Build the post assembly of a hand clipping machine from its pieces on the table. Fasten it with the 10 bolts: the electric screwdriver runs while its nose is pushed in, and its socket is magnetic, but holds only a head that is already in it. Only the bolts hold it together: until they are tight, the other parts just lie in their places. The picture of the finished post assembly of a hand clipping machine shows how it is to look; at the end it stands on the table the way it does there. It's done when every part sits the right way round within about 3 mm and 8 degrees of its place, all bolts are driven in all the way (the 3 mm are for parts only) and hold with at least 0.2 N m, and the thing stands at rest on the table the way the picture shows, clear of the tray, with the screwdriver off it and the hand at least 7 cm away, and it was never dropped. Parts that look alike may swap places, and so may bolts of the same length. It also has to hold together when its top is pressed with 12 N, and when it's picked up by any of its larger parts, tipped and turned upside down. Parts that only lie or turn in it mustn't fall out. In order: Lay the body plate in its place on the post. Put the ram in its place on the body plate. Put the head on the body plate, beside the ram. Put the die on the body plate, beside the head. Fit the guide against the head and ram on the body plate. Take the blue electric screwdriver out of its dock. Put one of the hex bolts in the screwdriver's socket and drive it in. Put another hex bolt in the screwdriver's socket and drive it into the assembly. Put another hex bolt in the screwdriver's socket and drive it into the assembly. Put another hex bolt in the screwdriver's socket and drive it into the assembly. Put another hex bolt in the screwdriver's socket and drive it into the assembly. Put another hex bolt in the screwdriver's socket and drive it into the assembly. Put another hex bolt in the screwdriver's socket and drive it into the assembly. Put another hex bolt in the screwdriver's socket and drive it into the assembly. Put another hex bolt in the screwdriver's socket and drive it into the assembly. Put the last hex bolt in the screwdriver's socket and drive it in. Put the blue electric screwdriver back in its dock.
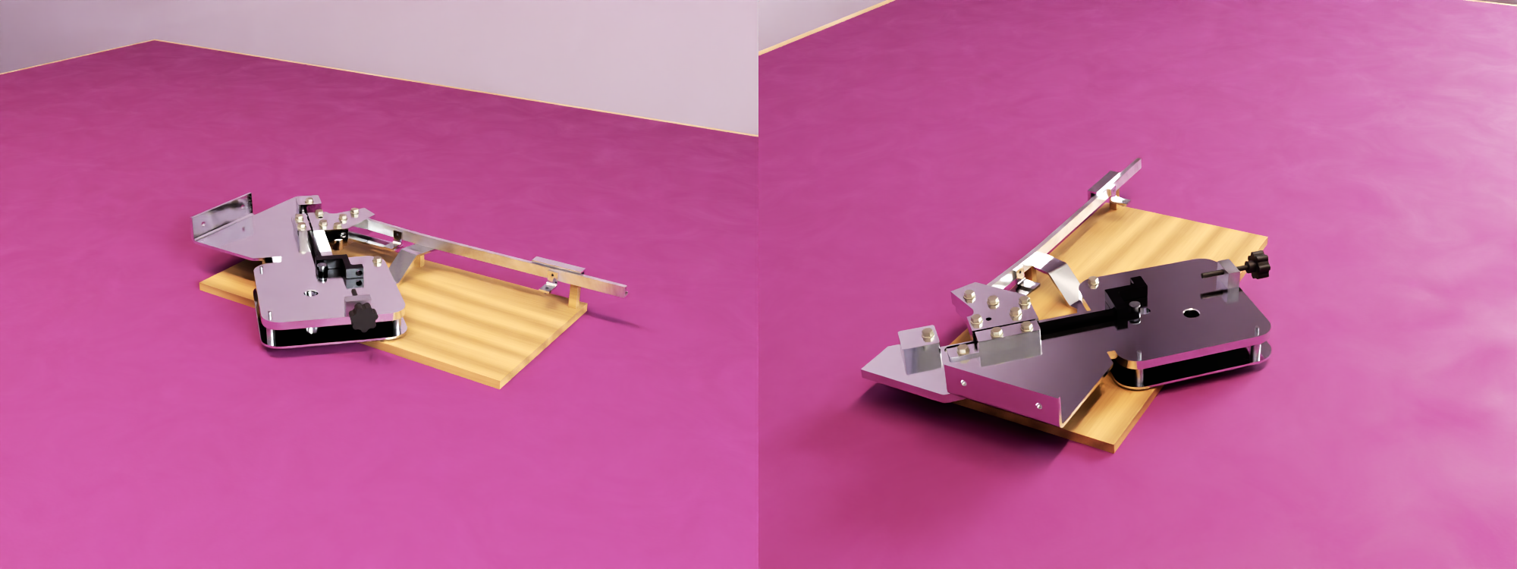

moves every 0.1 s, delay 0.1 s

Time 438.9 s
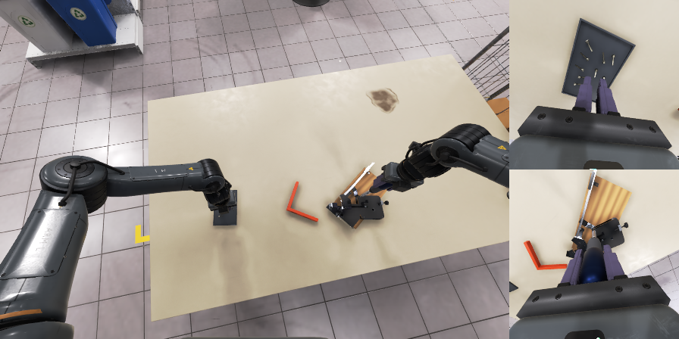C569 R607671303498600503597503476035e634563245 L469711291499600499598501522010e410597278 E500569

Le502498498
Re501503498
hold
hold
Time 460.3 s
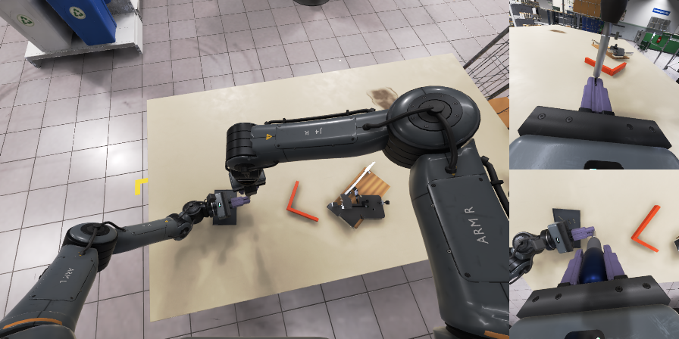C569 R491664297496600502596504528035e558564289 L492703295596507527527500404002e402628250 E500569

R501501503500518499500e498503500
R499501502500526499500 Le499501500
R498501501500531499500e498508500
R498502499501532500500
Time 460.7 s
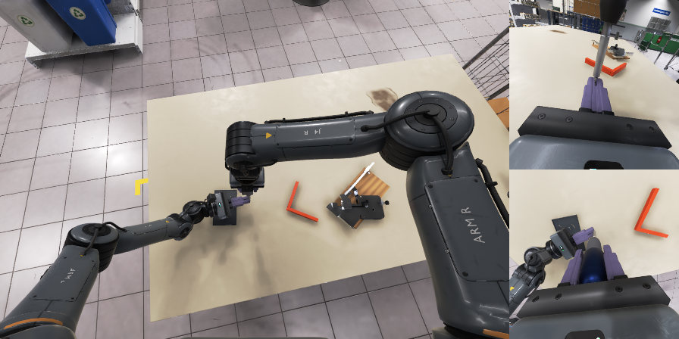C569 R491664298497600502600503498035e558566289 L492703295596507527527500404002e402627249 E500569

R498500499501532500500
R501501499500532500500e500499500
R503502498500532500500e501496500
R503502499500530500500 Le504500497
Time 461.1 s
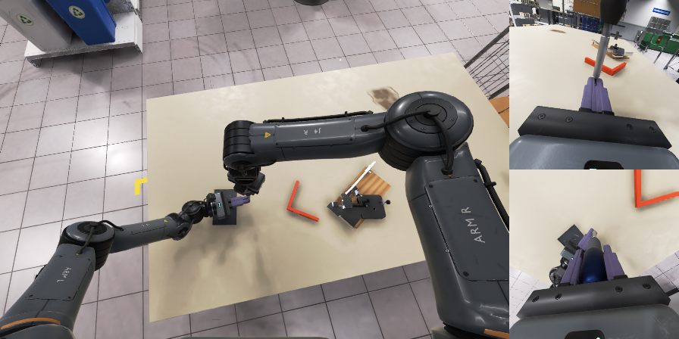C569 R492663298498600504588504452035e558567289 L492702295596507527527500404002e401627250 E500569

R503502501499526500500
R501502502499522499500
R500502503499518499500e496503500
R498502501500511499500e493496500
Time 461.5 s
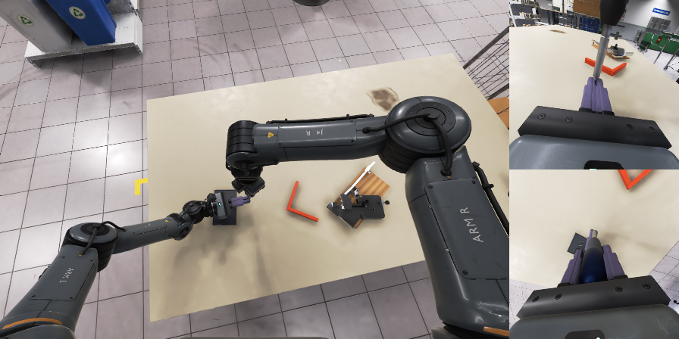C569 R493664298499600504564504423035e560569289 L492703295596507527527500404002e402628250 E500569

R497502500501503499500 Le498501500
R498502498501489499500e493493500
R498502497500476500500 Le497501501
R501501498500466501500e497488500
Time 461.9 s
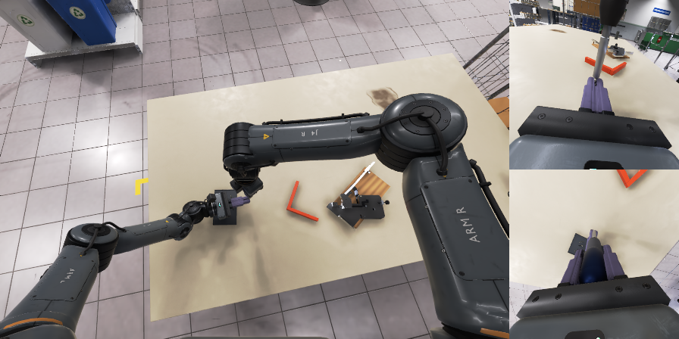C569 R492665298500600504568503427035e558568289 L492704295596507527527500404002e402629249 E500569

R503503498500461501500 Le498502501
R503502500499460500500
R502503501499460499500
R501500502499462499500
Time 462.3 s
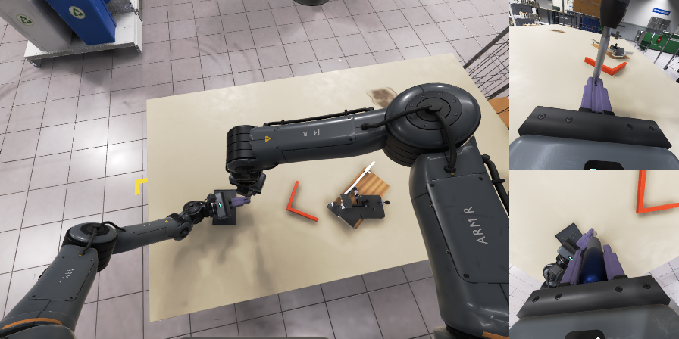C569 R492664298497600504597504475035e557563289 L492703295596507527527500404002e402628250 E500569

R501503502500466499500
R500503500500472499500
R500502499500480499500
R500501500500488499500
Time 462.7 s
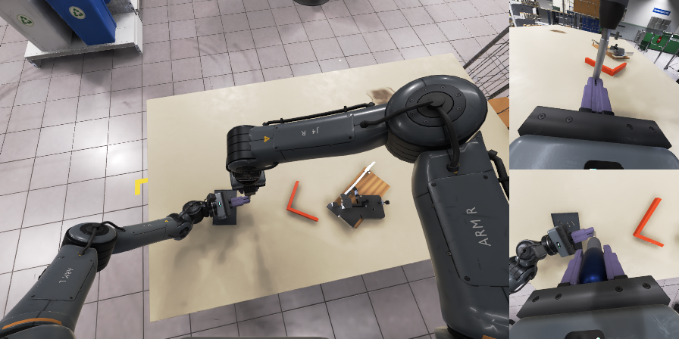C569 R491665298496600502598504521035e556560289 L492703295596507527527500404002e402628250 E500569

R501500500
hold
R501500500
hold
hold
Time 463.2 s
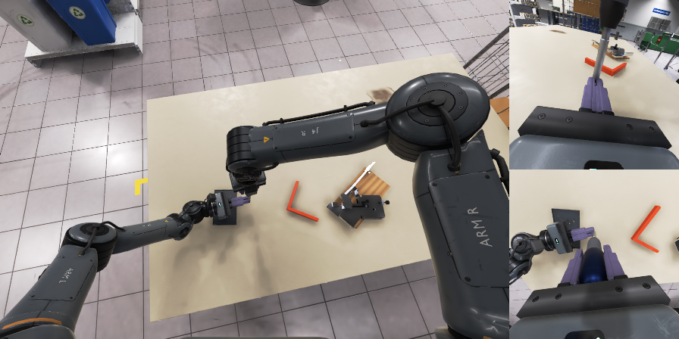C569 R491665298496600502596504528035e556558289 L492703295596507527527500404002e402628250 E500569

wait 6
L500499500500500499515
hold
R500500500 L500500500500500500500
hold
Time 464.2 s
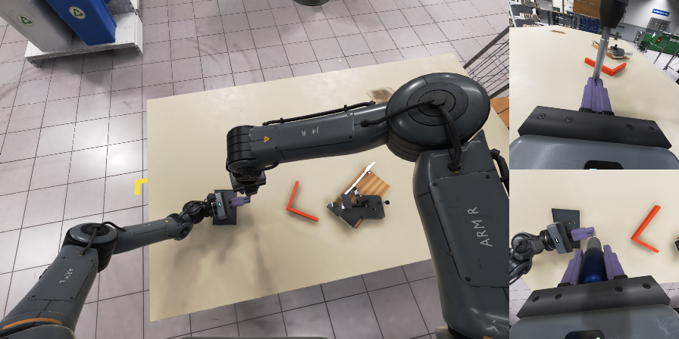C569 R491665298496600501596504528035e556559289 L492703295596506527527500404005e402628250 E500569

R499499501 L499500500
hold
hold
hold
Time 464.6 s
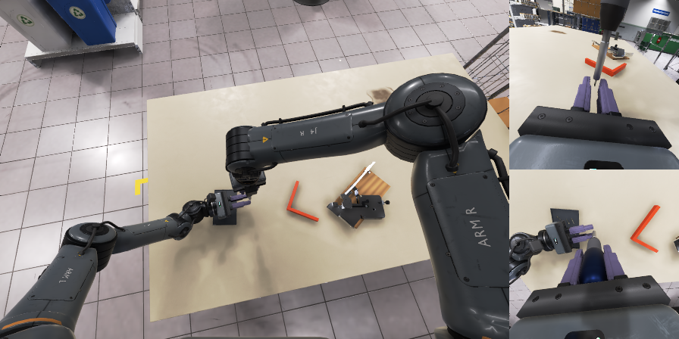C569 R491665298497600501596503528035e555559289 L492702295596506527527500404017e402628250 E500569

hold
hold
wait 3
R500496500
R500492499
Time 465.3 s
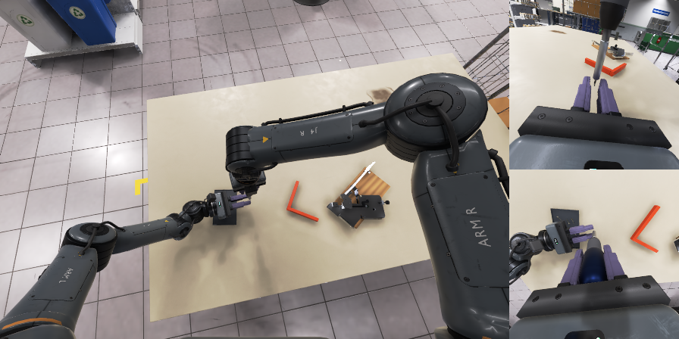C569 R491665298496600501596503528035e555559289 L492702295596506527527500404017e402628250 E500569

R501487498
R502484497
R502486497
R501490499
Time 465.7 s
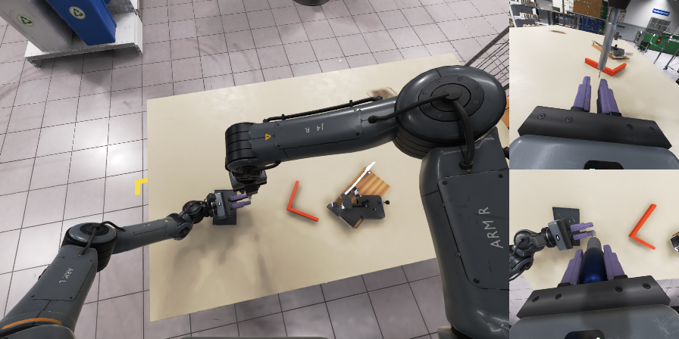C569 R491659297496600501596503528035e556556289 L492702295596506527527500404017e402628250 E500569

R500494499
hold
hold
hold
hold
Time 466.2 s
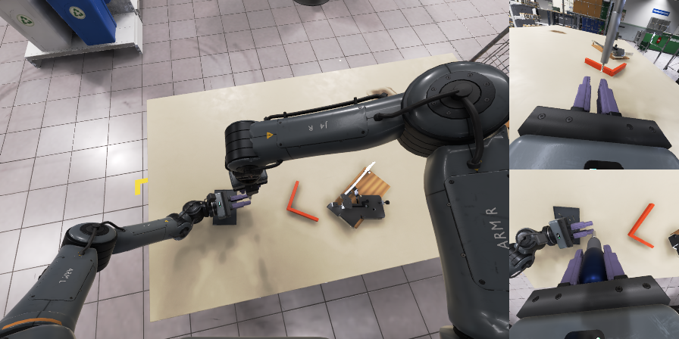C569 R492657296496600501596503528035e557554289 L492702295596506527527500404017e402628250 E500569

hold
hold
hold
hold
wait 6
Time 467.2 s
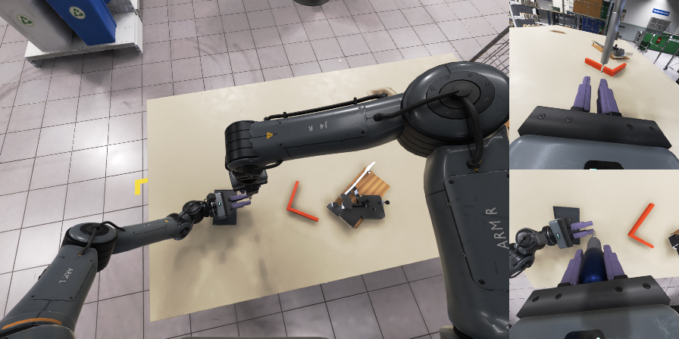C569 R492658296496600501596503528035e557554289 L492702295596506527527500404017e402628250 E500569

R502499501 L498499500
R506500501500501500500 L494494499
R513501501500502500500 L488490498497499500500
R522501502500504500500 L482487495488498502500
R531501502500505500500 L481488494478497504503
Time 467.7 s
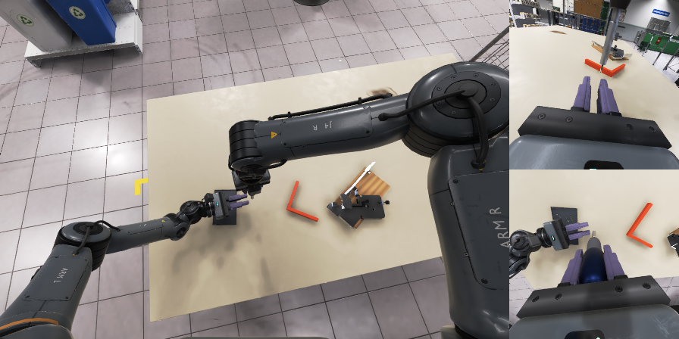C569 R495658297496600502596503526035e560554289 L489700295596507527527498404017e398625250 E500569

R538500501500506500500e535495496 L487496495469494505500
R542499500500506500500 L493504496463491506500
R544498500500506500500 L495507495461489506500
R544498501500507500500 L492506496461487507494
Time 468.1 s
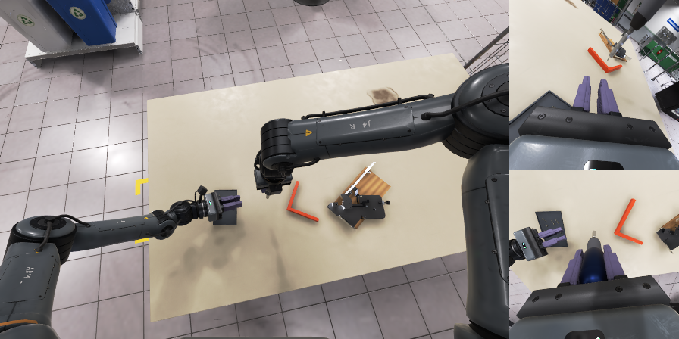C569 R510658297496600502598503518035e575553287 L483698293592526529537460416020e386614252 E500569

R542499500500507500500 L491506496462484508500
R541499499500506499500e535496486 L492506495463482508500e491485504
R540500499500506499500 L493506495465480508500
R540501501500507500500 L492506495467478508500
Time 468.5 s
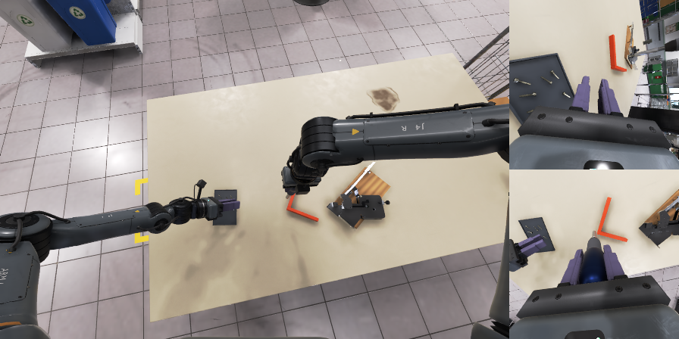C569 R529658297497600503600503508035e592552282 L480701292581552527558428462014e380607253 E500569

R541501502499507500500 L491506495468476509500
R542501502499506500500 L492506495469474509500
R543502502500506500500e536509476 L492505496471472510500
R544502501501506500500e537514473 L491505495472470510497
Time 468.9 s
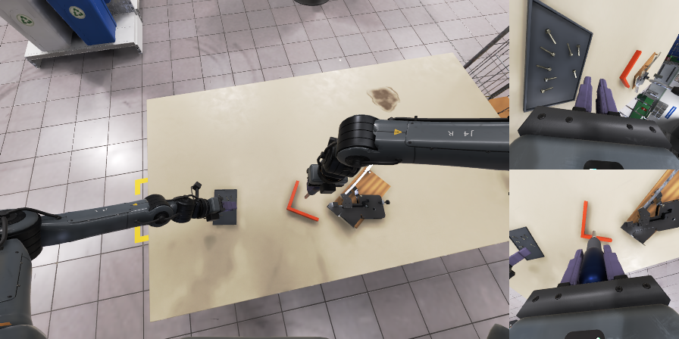C569 R547659298497600502600503498035e607552274 L476704291564574522571433522014e379604253 E500569

R544501501500506499500 L492504495474469511507
R543501502500507499500 L491505495476467512500e508504510
R540501503500507500500 L491505496479466512500
R538500501500506500500 L490504495481466512505
